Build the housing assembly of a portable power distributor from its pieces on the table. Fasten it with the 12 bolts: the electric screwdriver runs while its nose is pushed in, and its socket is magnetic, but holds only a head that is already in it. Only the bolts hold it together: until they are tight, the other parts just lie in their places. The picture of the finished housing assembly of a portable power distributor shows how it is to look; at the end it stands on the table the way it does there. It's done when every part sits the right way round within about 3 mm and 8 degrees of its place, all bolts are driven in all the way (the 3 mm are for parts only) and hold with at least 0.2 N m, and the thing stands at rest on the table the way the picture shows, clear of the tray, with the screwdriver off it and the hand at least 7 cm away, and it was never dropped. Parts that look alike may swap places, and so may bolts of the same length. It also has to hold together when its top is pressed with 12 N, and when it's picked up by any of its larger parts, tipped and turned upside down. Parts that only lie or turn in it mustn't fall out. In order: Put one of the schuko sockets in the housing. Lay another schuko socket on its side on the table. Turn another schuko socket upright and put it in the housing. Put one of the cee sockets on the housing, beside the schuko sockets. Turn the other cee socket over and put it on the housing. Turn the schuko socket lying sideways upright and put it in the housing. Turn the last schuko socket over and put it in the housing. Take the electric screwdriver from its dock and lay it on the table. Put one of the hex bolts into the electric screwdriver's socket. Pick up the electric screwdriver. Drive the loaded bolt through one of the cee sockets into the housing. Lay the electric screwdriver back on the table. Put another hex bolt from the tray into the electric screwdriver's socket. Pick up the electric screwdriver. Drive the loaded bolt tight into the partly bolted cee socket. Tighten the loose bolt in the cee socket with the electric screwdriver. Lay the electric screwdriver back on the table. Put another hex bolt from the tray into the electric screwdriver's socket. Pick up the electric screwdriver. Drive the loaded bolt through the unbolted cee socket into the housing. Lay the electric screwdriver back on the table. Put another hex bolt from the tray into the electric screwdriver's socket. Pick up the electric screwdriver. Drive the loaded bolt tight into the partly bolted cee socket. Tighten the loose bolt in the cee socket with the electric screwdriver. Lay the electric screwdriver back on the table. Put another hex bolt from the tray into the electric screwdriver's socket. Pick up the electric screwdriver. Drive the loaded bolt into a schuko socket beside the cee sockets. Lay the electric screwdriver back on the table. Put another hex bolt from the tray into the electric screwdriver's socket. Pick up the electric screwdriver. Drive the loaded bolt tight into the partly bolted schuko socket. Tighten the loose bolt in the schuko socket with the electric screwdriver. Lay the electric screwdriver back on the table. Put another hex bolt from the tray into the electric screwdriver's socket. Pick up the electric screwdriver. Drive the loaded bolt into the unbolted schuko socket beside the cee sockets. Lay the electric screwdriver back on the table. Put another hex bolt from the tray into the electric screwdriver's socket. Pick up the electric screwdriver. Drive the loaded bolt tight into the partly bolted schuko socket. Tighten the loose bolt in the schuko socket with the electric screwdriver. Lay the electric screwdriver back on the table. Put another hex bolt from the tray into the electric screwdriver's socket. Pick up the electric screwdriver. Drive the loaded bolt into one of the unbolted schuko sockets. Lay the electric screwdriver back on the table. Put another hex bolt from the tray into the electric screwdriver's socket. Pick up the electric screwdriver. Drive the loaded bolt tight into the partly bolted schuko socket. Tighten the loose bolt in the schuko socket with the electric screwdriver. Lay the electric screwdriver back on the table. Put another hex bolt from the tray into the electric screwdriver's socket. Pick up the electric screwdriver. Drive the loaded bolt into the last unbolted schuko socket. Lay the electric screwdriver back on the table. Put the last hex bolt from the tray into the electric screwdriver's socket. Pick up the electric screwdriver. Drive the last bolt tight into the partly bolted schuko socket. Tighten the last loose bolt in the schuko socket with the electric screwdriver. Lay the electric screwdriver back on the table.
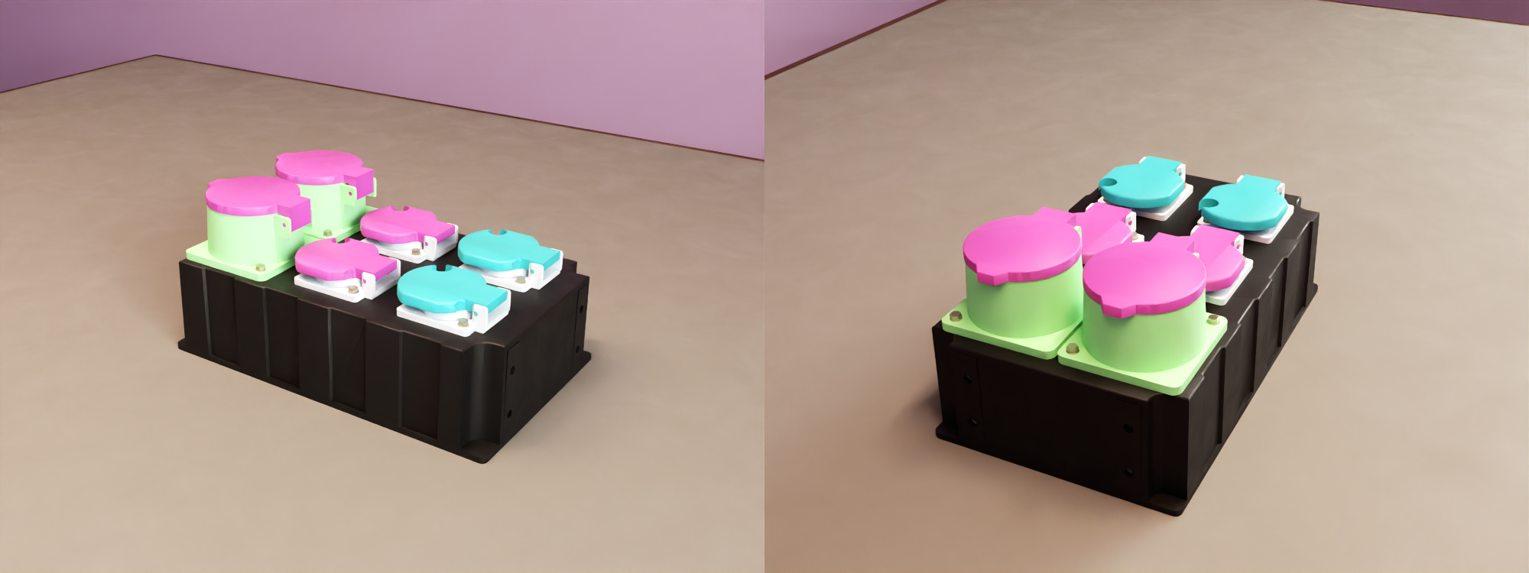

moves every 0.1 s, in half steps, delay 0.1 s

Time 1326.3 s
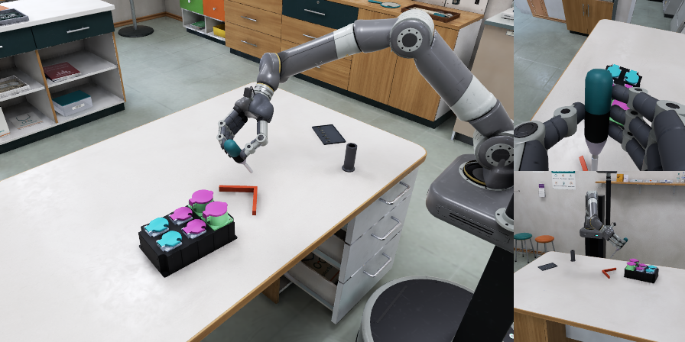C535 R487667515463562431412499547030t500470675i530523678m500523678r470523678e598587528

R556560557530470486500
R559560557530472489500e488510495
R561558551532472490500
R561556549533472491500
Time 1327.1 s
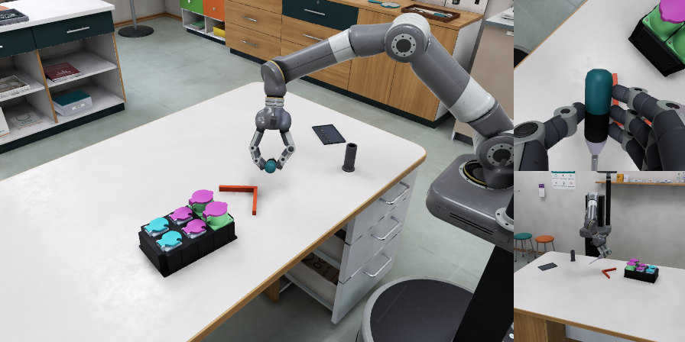C535 R513694539496592461400498507030t500470675i530523678m500523678r470523678e596588526

R560562553534472500500
R557564550533472501500m500486495
R554560548530474504500
R546556539526478503500
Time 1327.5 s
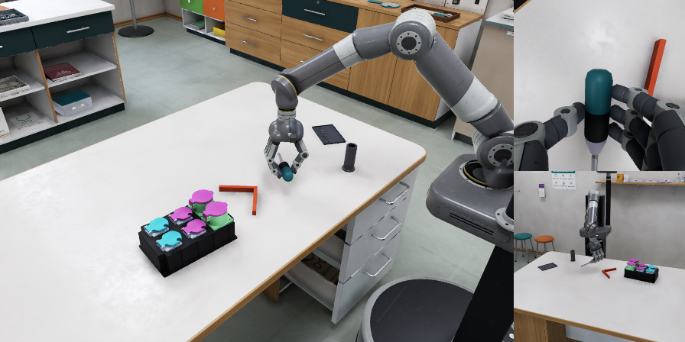C535 R527710552501599487401499484030t500470675i530523678m500523678r470523678e598585523

R538546526519484503500
R524536515512490502500
R510526506507496501500
R503518500e489508488
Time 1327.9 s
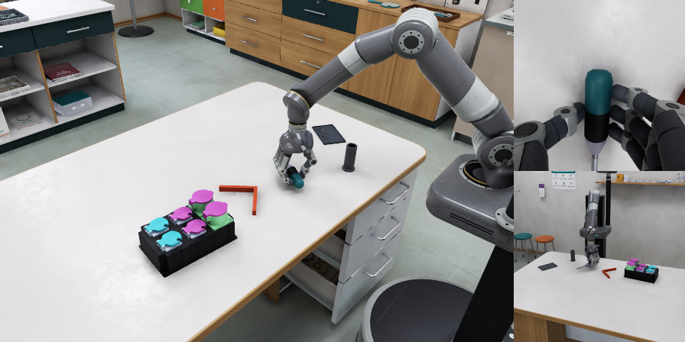C535 R533720558500600498403499474030t500470675i530523678m500523678r470523678e597585522

R501510498
R501504498
hold
hold
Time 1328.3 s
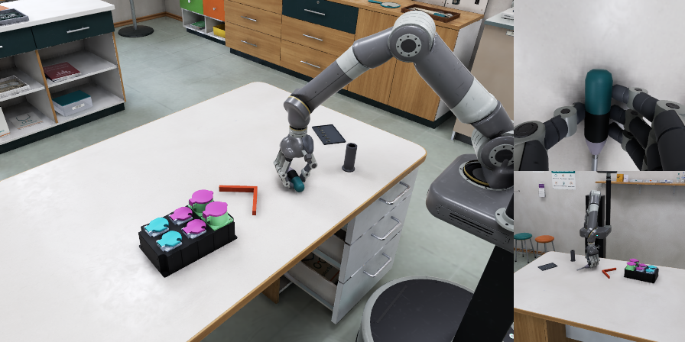C535 R533722558500600499403499474030t500470675i530523678m500523678r470523678e596586521

hold
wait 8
R500500500t500522492i500488496m500488496r500487495
Rt500510497i500495498m500494498r500494498
Rt500499500i500501500m500501500r500501500
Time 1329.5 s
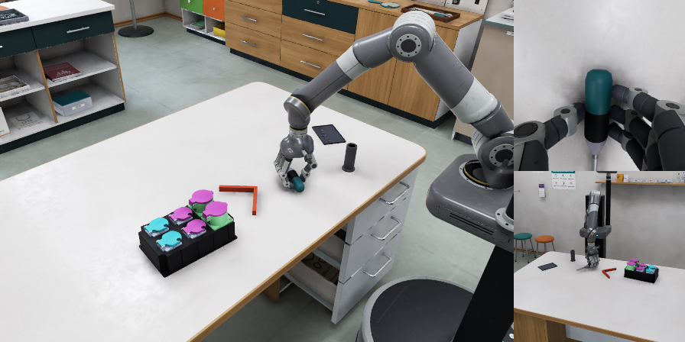C535 R533722558500600499403500474030t500470675i530523678m500523678r470523678e596586521

Rt500498500i500502500m500502500r500502500
Rt500498500i500503500m500503500r500503500
Rt500497500i500504500m500504500r500504500
Rt500491500i500511500m500512500r500512500
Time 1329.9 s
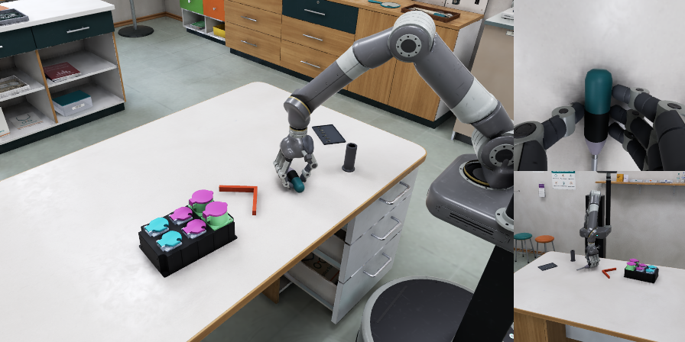C535 R533722558500600499403499474035t500467676i530525678m500525678r470525678e596586521

Rt500491500i500511500
hold
Rt500499500
R500498500
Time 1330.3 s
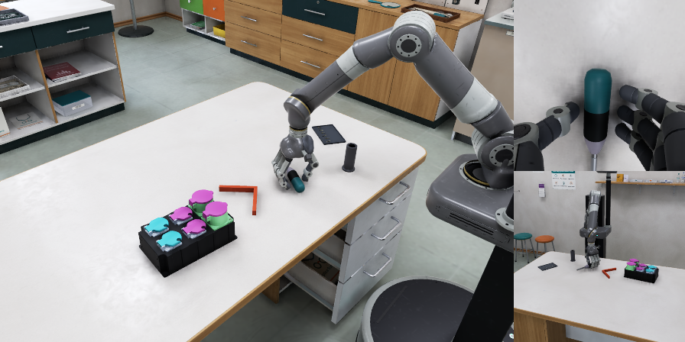C535 R533722558500600499403499474054t500459676i530536678m500536678r470536678e596586521

R500480500r500501500
R500456500
R501440498
R500436497
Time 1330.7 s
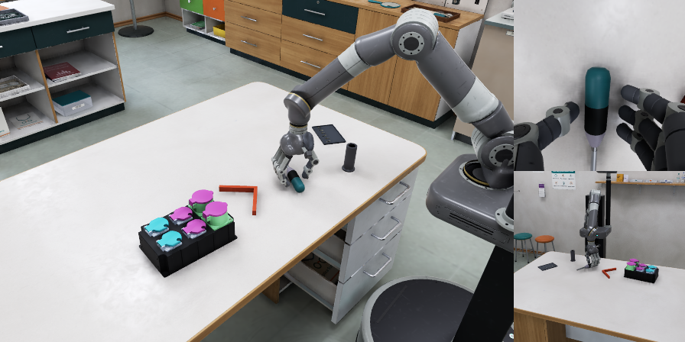C535 R533716558499600499403499474054t500460676i530537678m500537678r470537678e600582520

R498456499
R500482500
hold
hold
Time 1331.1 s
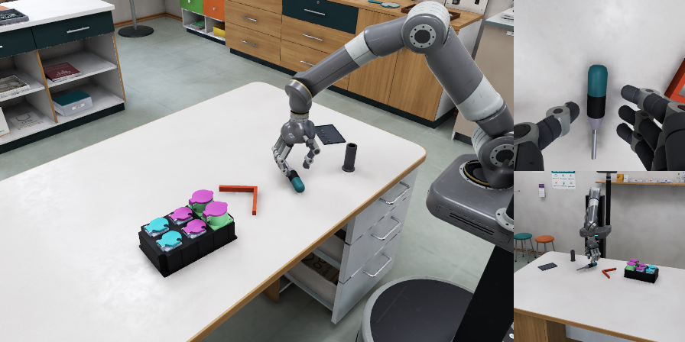C535 R533708558499600499404499474054t500460676i530537678m500537678r470538678e602580519

R500500500
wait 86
Rt500498501i500504501m500502501r500504501
Rt500486504i500524503m500514503r500524503
Rt500467505i500548500m500531504r500546500
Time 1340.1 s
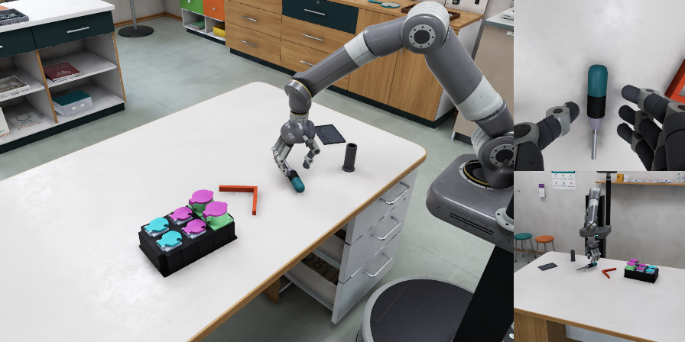C535 R533708558500600499403500474056t500459676i530540679m500539679r470540679e602580519

Rt500456501i500564489m500539501r500573483
Rt500462497i500555482m500535497r500557481
Rt500477496i500533484m500525496
Rt500487496i500520487m500514497r500515489
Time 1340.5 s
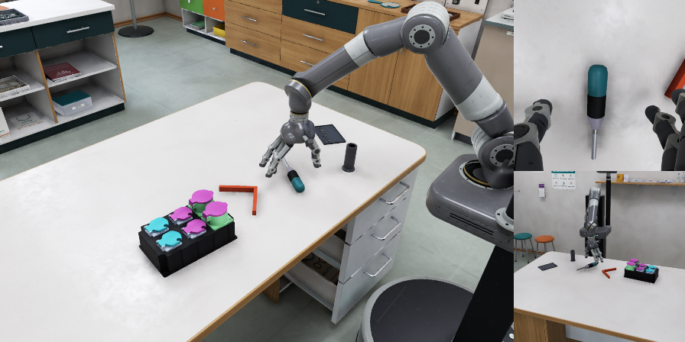C535 R533708558500600499403499474148t500414678i530612667m500585680r470615665e602580519

Rt500492497i500511491m500506498r500510492
Rt500496498i500508493
hold
Ri500505496
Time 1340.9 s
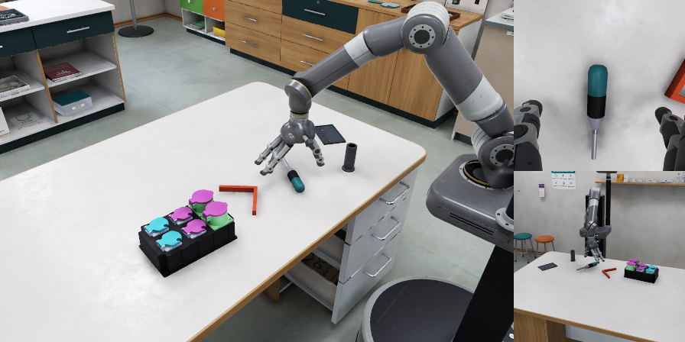C535 R533708558500600499403499474152t500408676i530620661m500590678r470624657e602580519

hold
R502500501t500504500i500505496m500496500
R505502512500502500500t500512500m500488500
R511504525500508500500t500512500m500488500
R519506542499514502500t500510500m500489500
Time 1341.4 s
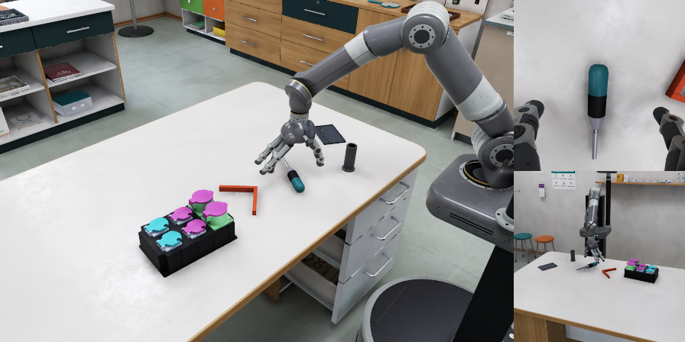C535 R534708559500600499403500475143t500415677i530624657m500582678r470624657e602580520

R528508560499520502500t500508500m500489500
R538510576499528502500t500507500m500489500
R542510587499532502500t500506499m500489499
R545512593499532504500t500506499m500489500
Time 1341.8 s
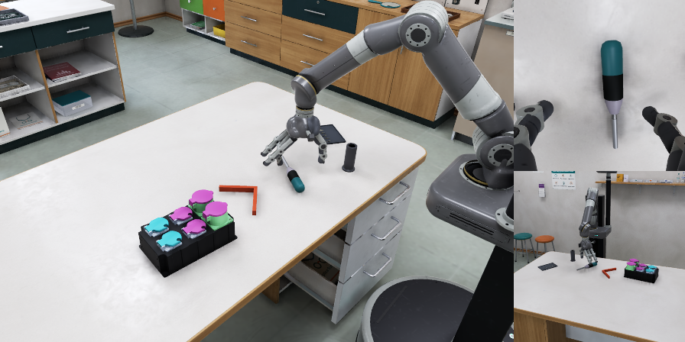C535 R540710571499600499401499490122t500424677i530625657m500570678r470624657e603581525

R548516595499534504500t500507499m500488500e503512539
R548516589499534502500t500508499m500487500
R546514585500534503500t500509500m500488500
R549512588500534503500t500509500m500488495
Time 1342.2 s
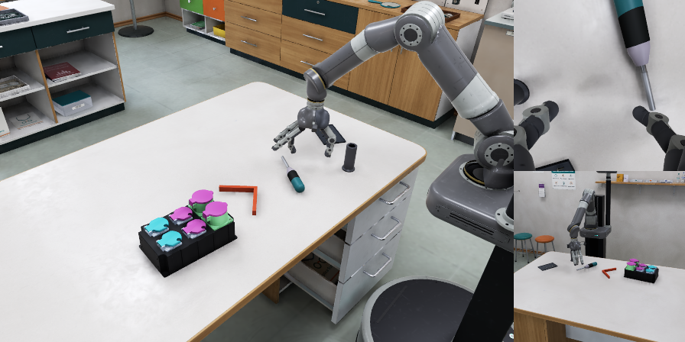C535 R551714594496600498402497518097t500433676i530625657m500553678r470624657e604584536

R551508592500532503500t500509500m500488490
R548508592500532503500t500509500m500487483
R549508594500534503500t500510500m500488487
R551510592502534504500t500510500m500489493
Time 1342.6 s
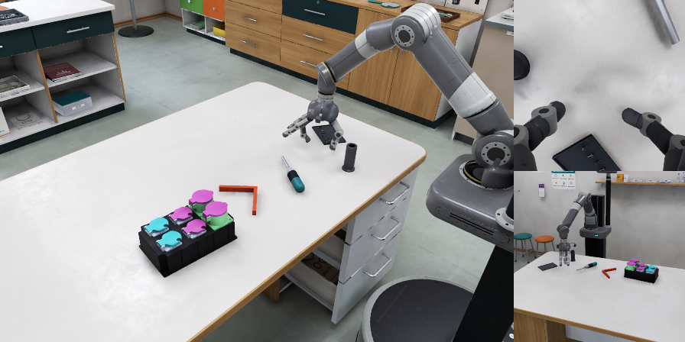C535 R560716611494600499408495540073t500442676i530625657m500538668r470624657e605588544

R549512588502532504500t500512493m500490498e507526542
R536516575502528504500t500512488m500488499
R527518564500524503500t500512484m500487499
R520520545502516501500t500512488m500489500
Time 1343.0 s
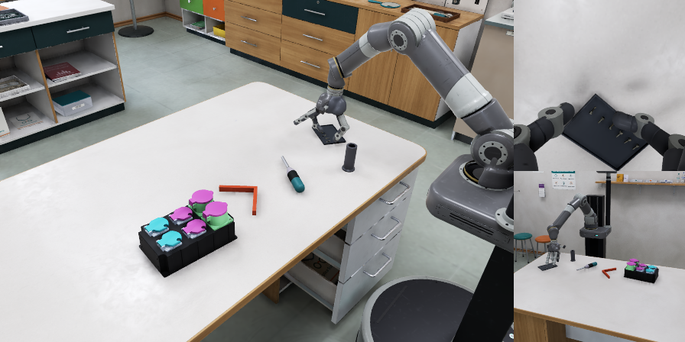C535 R570718630492600501421493561046t500456670i530625657m500525660r470624657e606594554

R514518527502508501500t500509493m500495500
R507514511502504501500t500507497m500496500
R502510504t500505500
R500506500t500505501
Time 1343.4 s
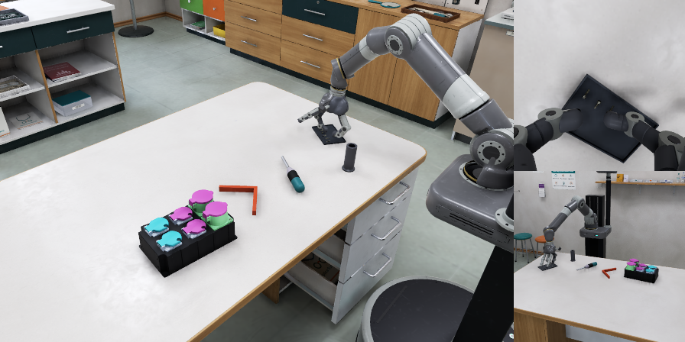C535 R573723637491600502427492568022t500469657i530625657m500515660r470624657e607598559

Rt500510500
Rt500503499m500498499
Rt500507497i500497503m500490495r500496504
Rt500511495i500493506m500482490r500493506
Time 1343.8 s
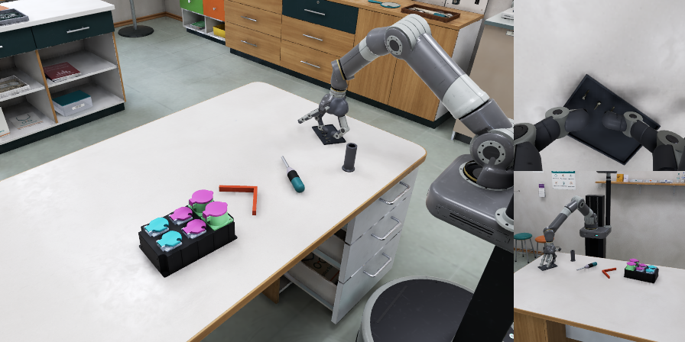C535 R573723638491600502427492568014t500476658i530625657m500513660r470624657e607598559

Rt500515492i500493506m500479486r500493506
Rt500512495i500492506m500487492r500492506
Rt500502503i500505495m500512507r500506495
hold
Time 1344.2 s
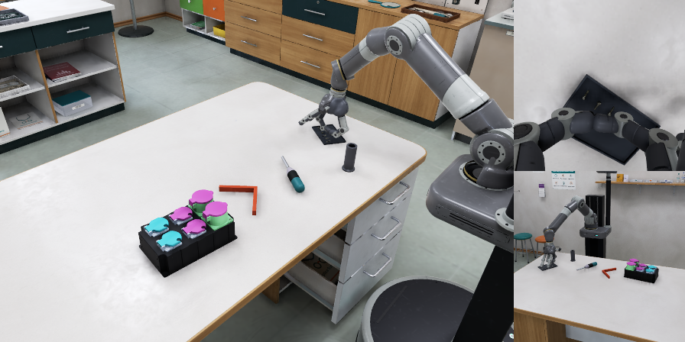C535 R573723637491600502427492568000t500483654i530617663m500501654r470617663e607598559

hold
Rt500500501
hold
hold
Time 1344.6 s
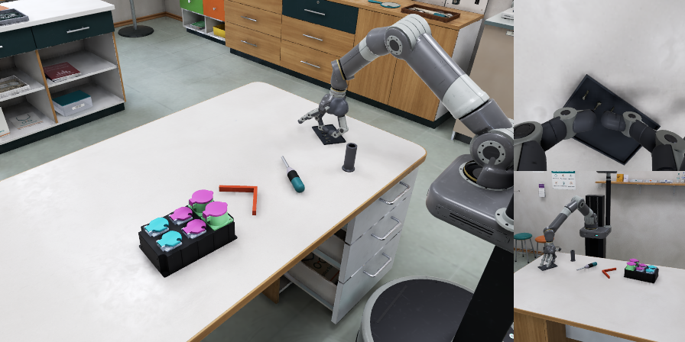C535 R573723637491600502427492568006t500484658i530624657m500513660r470624657e607598559

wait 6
R500502500
R498506499500504500500
R497512497500506500500
R497518497500506500500
R498518499500504500500
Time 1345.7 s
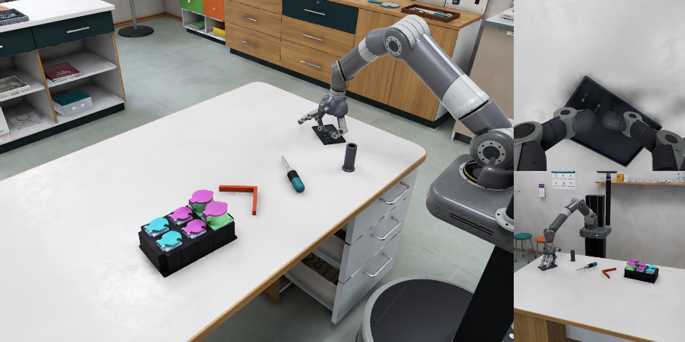C535 R573724637491600502428492569006t500484658i530624657m500513660r470624657e606599559

R498516499
R498512499
R500508500
R500504500
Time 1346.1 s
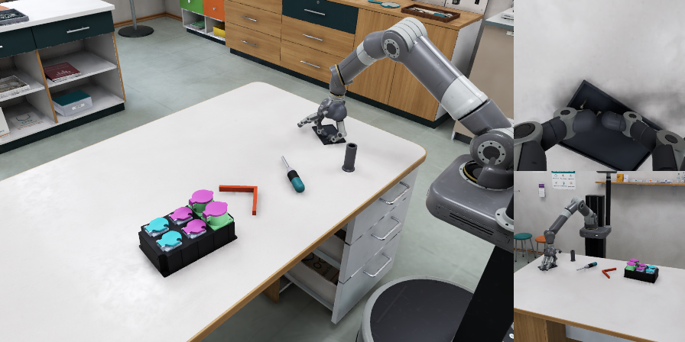C535 R572728637491600502430492571006t500484657i530624657m500513660r470624657e605601560

hold
Rt500500501
hold
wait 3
Rt500499502
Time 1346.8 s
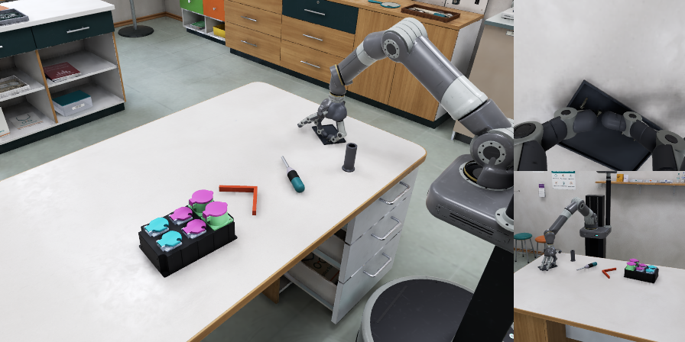C535 R573728637491600502430492571005t500485657i530624657m500513660r470624657e605601560

Rt500500502m500499500
Rt500504501m500495500
hold
Rt500504500m500495500
Rt500504501
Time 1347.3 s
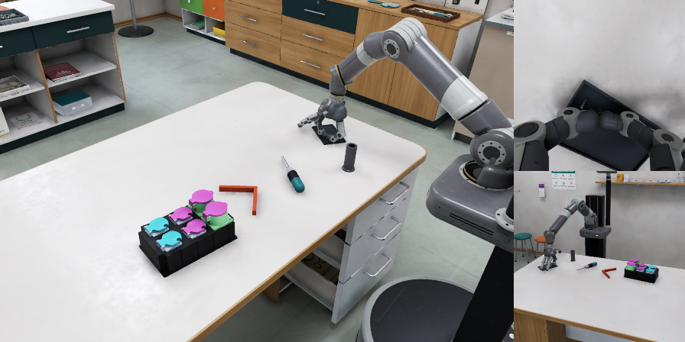C535 R573728637491600502430492571000t500488657i530624657m500509661r470624657e605601560

Rt500503498i500498502m500492496r500499501
Rt500507495i500495504m500485491r500495504
Rt500510493i500493506m500480487r500491508
Ri500492506
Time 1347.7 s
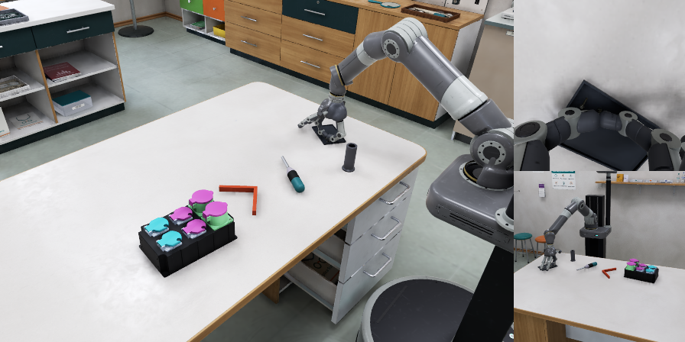C535 R572728637491600502430492571000t500489657i530621659m500508660r470621660e605601560

R500500500t500510494i500492506m500485490r500492506
R500496500t500507496i500492506m500488493r500492506
R500490500t500505497i500493505m500492495r500495504
R500482500t500503499i500494504m500496498r500498501
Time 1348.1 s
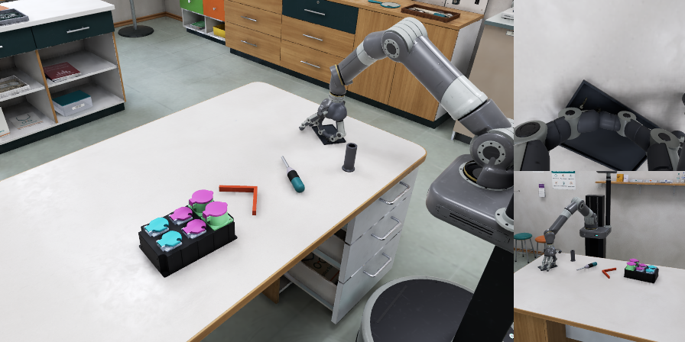C535 R572727637491600502430492571000t500489657i530611667m500506660r470611668e605600560

R500484500t500502499i500498501m500497498r500505496
Ri500503499r500507495
Ri500505497r500509493
Ri500504497r500508494
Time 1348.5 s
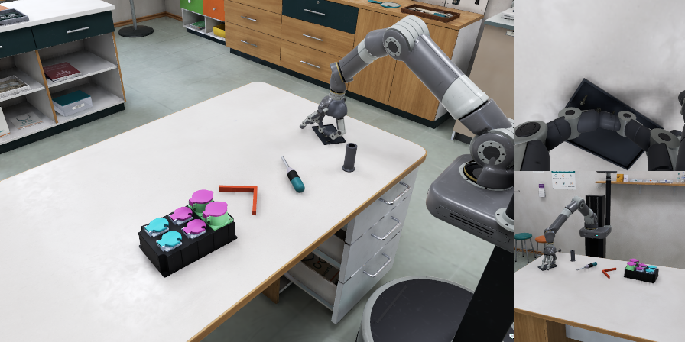C535 R572725637491600502430492571000t500489657i530611668m500506660r470613667e606599559

Ri500503498
hold
Ri500501499
Ri500502498r500501499
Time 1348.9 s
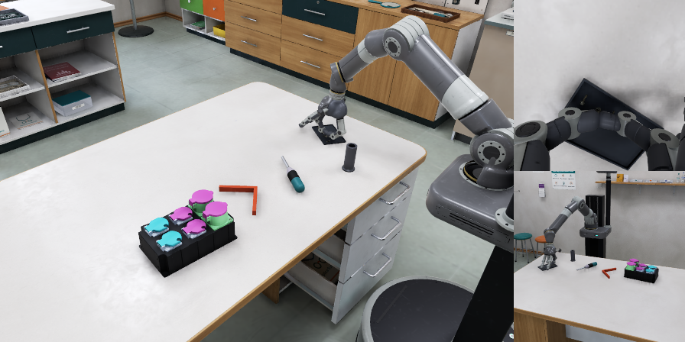C535 R572725637491600502430492571000t500489657i530615665m500506660r470619662e606599559

Ri500502498
Ri500501499
hold
Ri500499501
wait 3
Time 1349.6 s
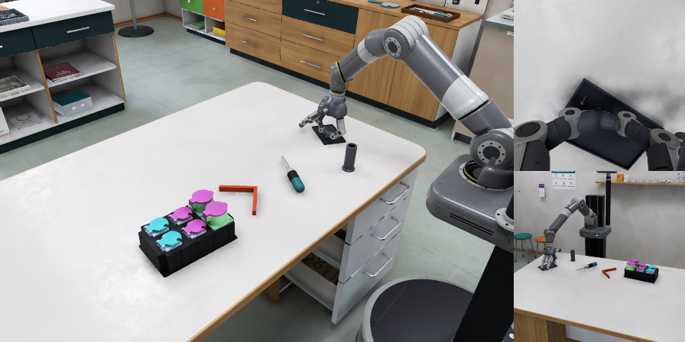C535 R572725637491600502430492571000t500489657i530615665m500506660r470616664e606599559

Rm500497499
hold
hold
Rt500503498
hold
hold
hold
hold
hold
Rm500498499
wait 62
R498496496500498500500i500499500
R494492492502496501500i500498501r500502498
R480490483503488503500i500497502r500501499
R465488473506480505500i500496503r500499500
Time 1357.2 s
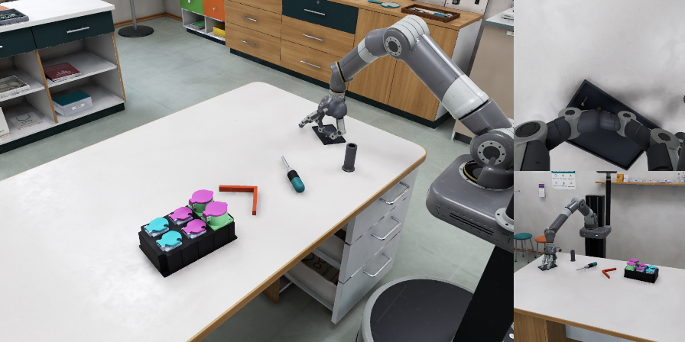C535 R571724636490599503428491569000t500489657i530614665m500506660r470616665e606598558

R451486465508472509500i500494504
R442486454509466511500i500492505r500499500
R435488450508462512500t500502498m500499500e505476478
R429490451510458513500r500504497
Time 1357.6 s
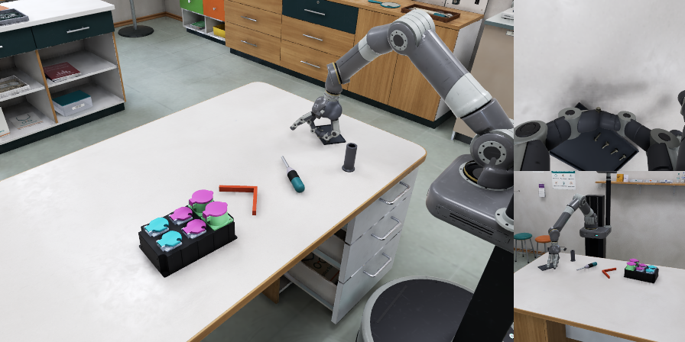C535 R562722629484599506417483553000t500489657i530608669m500506660r470610669e607593554

R429492451508458515500i500501500
R427492450507458516500i500502499r500507495
R429494448504458517500t500501499i500503498r500507495
R431496448504458517500i500503498
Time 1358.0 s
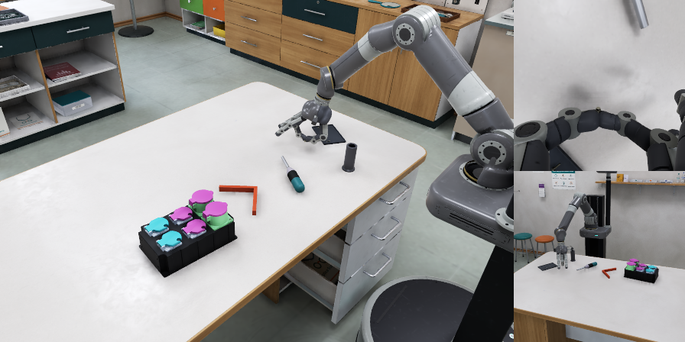C535 R546720617472596505407471522000t500489657i530607671m500506660r470610669e609590553

R437494450503458518500i500503498r500505496
R439494454500458518500i500503498
R444504461500464516500
R452518467498472512500i500502499r500503497
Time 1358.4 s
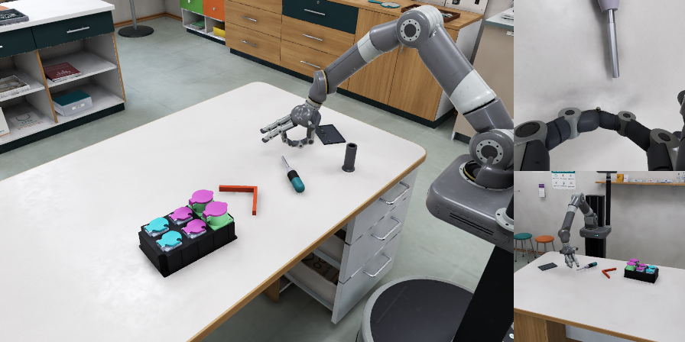C535 R531718606460591496409459491000t500489657i530610668m500506660r470614666e613591557

R465524476498480509500
R479524488499488507500i500501499r500505496e495524519
R491520495499494504500
R498514496
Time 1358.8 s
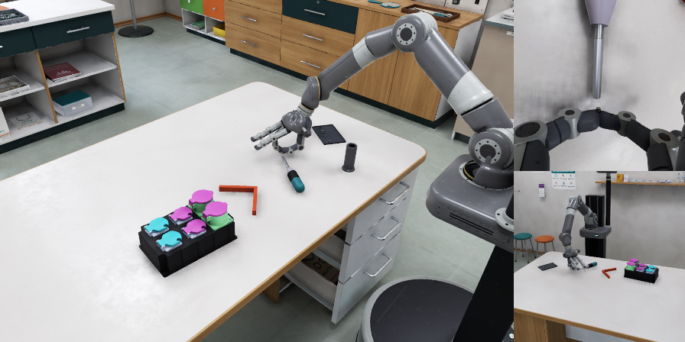C535 R523723601455589489414454477000t500489657i530612667m500506660r470612668e612596562

R501508498
hold
hold
hold
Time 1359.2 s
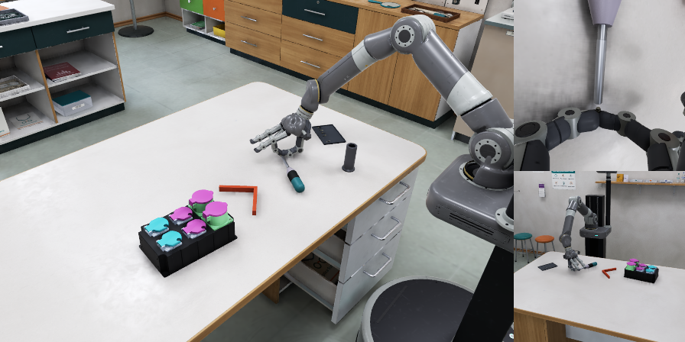C535 R522725600455588488415453476000t500489657i530612667m500506660r470614666e612598563

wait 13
R501500498501500496500
R504498495502502491500
R504498493502502488500
R505498491502502488500
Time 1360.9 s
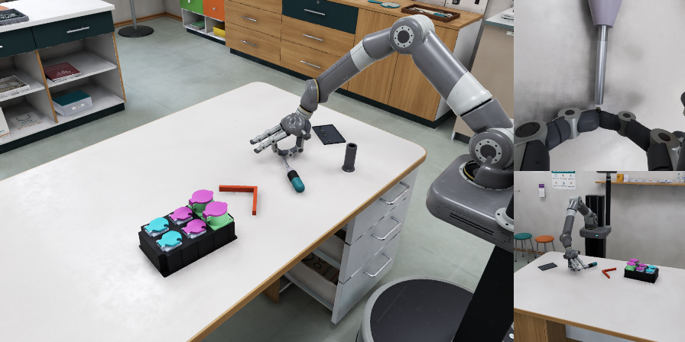C535 R523725600457590489413456476000t500489657i530612667m500506660r470614666e610597561

R502498494
R502498494
R503500497
R500498494
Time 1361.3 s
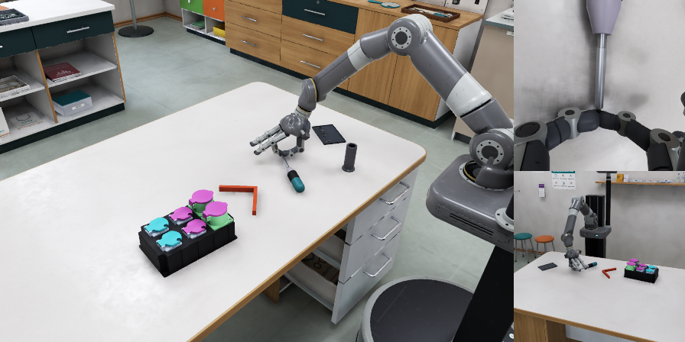C535 R524725598462592490411460477000t500489657i530612667m500506660r470614666e608596558

R500500494499500504500
R501500496498500509500
R501500498497500510500
R500500497497500510500
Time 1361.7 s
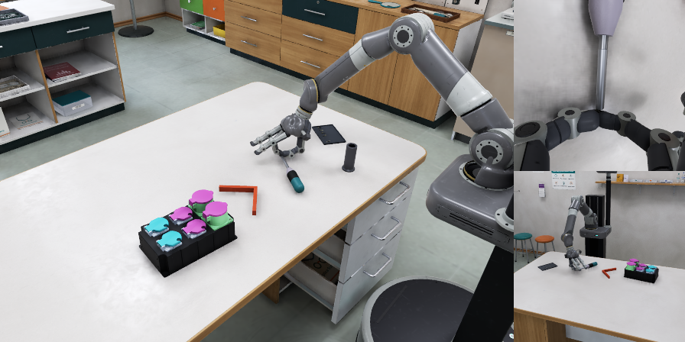C535 R524725598458590489413457477000t500489657i530612667m500506660r470614666e611596560

hold
R500500497499500504500
hold
hold
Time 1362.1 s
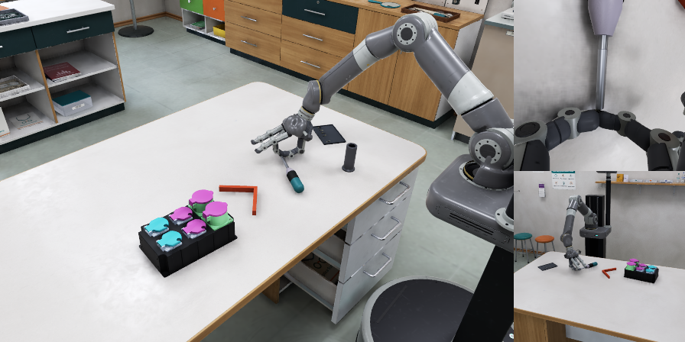C535 R523725598454588488415453478000t500489657i530612667m500506660r470614666e613596562

R500500500
R499500502
R498500506
R497498510
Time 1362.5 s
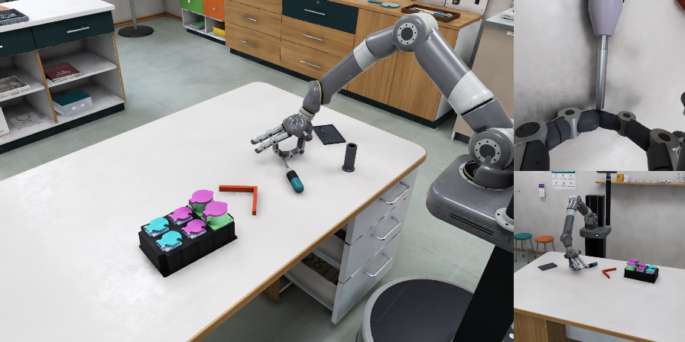C535 R523725598454588488415452478000t500489657i530612667m500506660r470614666e613596563

R497498510
R498500506
R500500503
hold
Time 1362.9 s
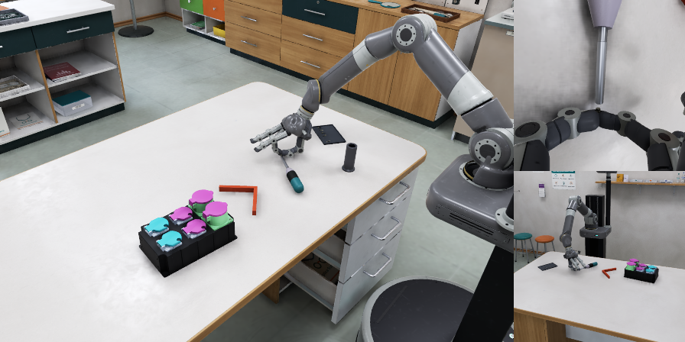C535 R523724599454588488415452478000t500489657i530612667m500506660r470614666e612597563

hold
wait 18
R498500499
R500498494498502499500
R502498491
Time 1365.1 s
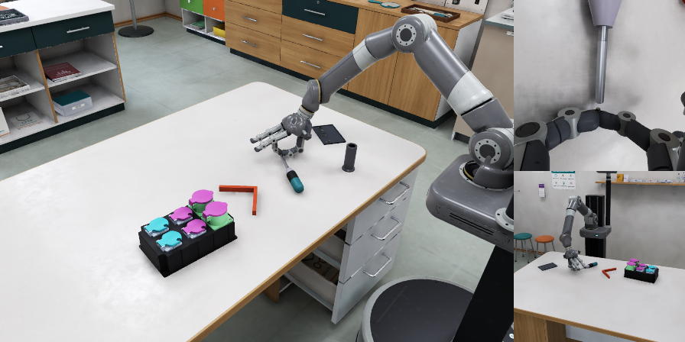C535 R523724599454588488415452478000t500489657i530612667m500506660r470614666e612597563

R503498490500502500500
R502498491500502500500
R502498494
R501500496
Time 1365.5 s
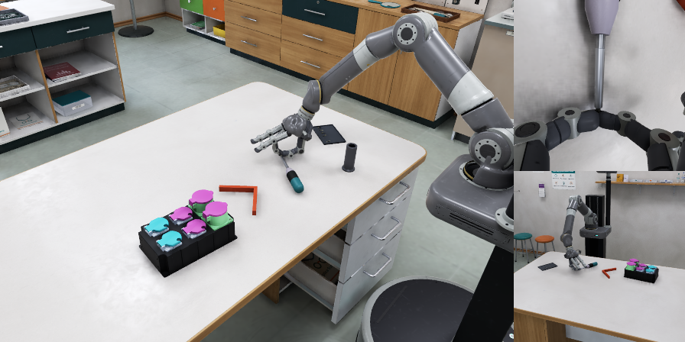C535 R523724598454588488414453480000t500489657i530612667m500506660r470614666e612596562

R502500494
R501502493500500494500
R501502493503500487500
R500502494504500483500
